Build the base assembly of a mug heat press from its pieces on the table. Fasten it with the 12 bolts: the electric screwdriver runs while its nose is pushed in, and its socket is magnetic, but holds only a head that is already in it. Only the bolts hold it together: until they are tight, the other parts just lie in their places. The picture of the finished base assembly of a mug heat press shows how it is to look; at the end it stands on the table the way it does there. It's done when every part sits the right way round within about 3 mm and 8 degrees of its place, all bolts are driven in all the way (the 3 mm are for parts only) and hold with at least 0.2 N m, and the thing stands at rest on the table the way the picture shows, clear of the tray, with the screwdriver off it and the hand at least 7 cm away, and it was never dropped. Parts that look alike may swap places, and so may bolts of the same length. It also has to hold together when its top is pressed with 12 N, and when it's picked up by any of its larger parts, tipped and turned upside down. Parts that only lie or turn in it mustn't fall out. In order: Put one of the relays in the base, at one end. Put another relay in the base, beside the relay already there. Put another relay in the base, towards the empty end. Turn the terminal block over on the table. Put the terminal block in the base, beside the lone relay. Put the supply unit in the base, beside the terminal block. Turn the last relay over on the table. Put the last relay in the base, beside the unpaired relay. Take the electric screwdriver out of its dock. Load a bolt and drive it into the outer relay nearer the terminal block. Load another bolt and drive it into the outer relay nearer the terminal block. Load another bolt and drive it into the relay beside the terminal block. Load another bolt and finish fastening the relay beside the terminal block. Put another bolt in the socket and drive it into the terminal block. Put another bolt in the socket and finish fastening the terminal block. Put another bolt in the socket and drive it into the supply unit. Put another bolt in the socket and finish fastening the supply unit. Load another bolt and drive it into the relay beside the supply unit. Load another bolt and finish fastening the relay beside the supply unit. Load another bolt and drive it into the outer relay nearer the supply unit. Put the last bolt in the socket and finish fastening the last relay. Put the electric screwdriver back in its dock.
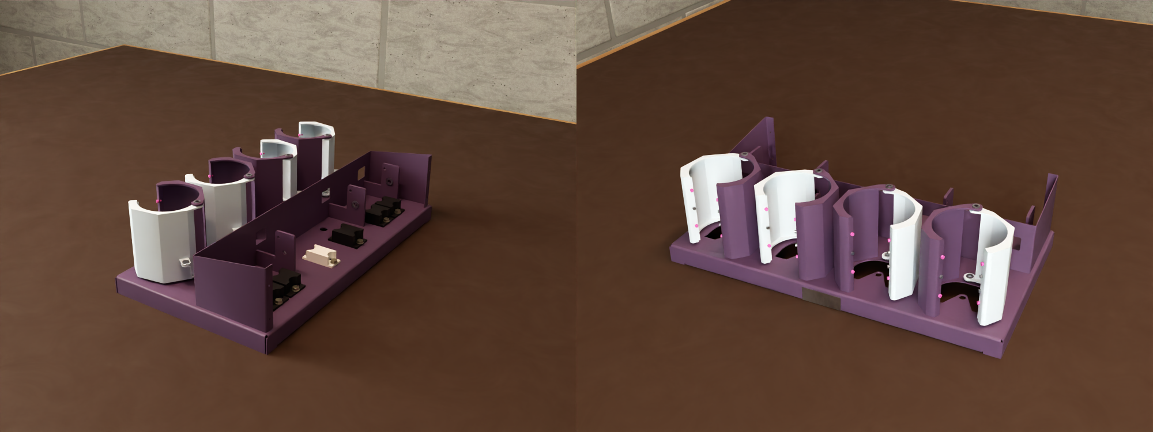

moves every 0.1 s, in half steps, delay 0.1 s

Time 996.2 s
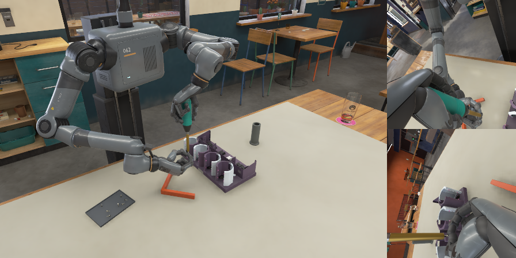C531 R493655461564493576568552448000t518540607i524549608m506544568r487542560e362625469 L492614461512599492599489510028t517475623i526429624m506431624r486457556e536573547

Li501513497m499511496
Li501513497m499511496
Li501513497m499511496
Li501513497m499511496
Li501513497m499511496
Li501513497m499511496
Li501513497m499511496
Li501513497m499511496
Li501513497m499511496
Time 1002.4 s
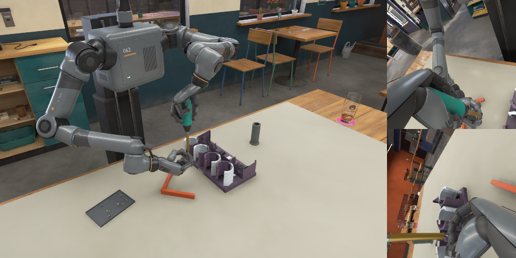C531 R493655461564493576568552448000t518540607i524549608m506544568r487542560e362625469 L492614461512599492599489510028t517475623i526429624m506431624r486457556e536573547

Li501513497m499511496
Li501513497m499511496
Li501513497m499511496
Li501513497m499511496
Li501513497m499511496
Li501513497m499511496
Li501513497m499511496
Li501513497m499511496
Li501513497m499511496
Li501513497m499511496
Li501513497m499511496
Li501513497m499511496
Li501513497m499511496
Li501513497m499511496
Li501513497m499511496
Li501513497m499511496
Li501513497m499511496
Li501513497m499511496
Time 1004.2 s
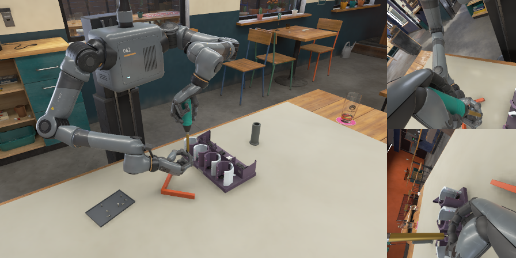C531 R493655461564493576568552448000t518540607i524549608m506544568r487542560e362625469 L492614461512599492599489510028t517475623i526429624m506431624r486457556e536573547

Li501513497m499511496
Li501513497m499511496
Li501513497m499511496
Li501513497m499511496
Li501513497m499511496
Li501513497m499511496
Li501513497m499511496
Li501513497m499511496
Li501513497m499511496
Li501513497m499511496
Li501513497m499511496
Li501513497m499511496
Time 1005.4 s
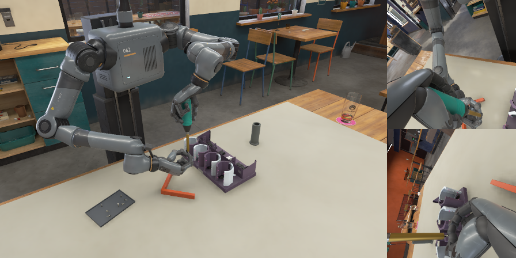C531 R493655461564493576568552448000t518540607i524549608m506544568r487542560e362625469 L492614461512599492599489510028t517475623i526429624m506431624r486457556e536573547

Li501513497m499511496
Li501513497m499511496
Li501513497m499511496
Li501513497m499511496
Li501513497m499511496
Li501513497m499511496
Li501513497m499511496
Li501513497m499511496
Li501513497m499511496
Li501513497m499511496
